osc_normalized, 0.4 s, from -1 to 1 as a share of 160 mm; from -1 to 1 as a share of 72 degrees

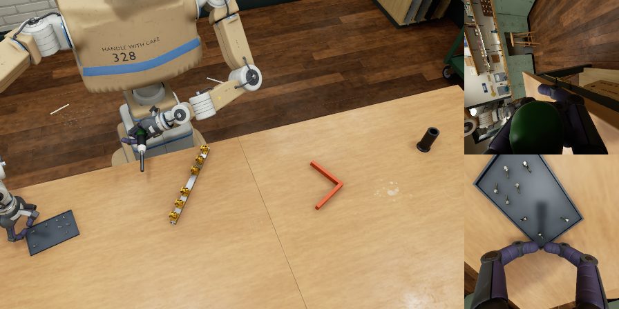R 430 -505 23, 0 0 -100, 79 -61 0, 7, tips 0 -13 130, 0 10 130. L 241 -152 68, -23 -87 -43, 11 41 -90, 0, tips 0 2 140, 0 19 70. Base. Camera 1150 -151 1131, -54 24 -81, 40 92 1

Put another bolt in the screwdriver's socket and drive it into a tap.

[-0.003, -0.002, -0.018, 0.001, 0.001, 0.021, 0.99, 0.000, 0.037, -0.001, 0.000, -0.033, -0.001, 0.000, 0.000, 0.000, 0.000, 0.000, 0.000, 1.00, 0.000, 0.000, 0.000, 0.000, -0.003, 0.007, 0.000, 0.000, 0.000]
